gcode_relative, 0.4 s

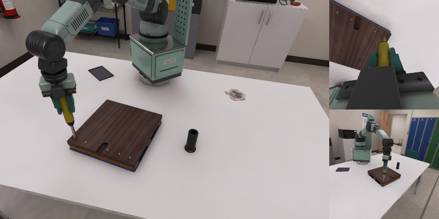R 551 302 207, 0 0 -100, 96 -27 0, 30. Camera 597 930 684, -45 -62 -65, -83 55 5

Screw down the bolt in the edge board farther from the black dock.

G91 G1 X0.9 Y0.0 Z-0.7 A0.0 B0.0 C0.0 S0.4
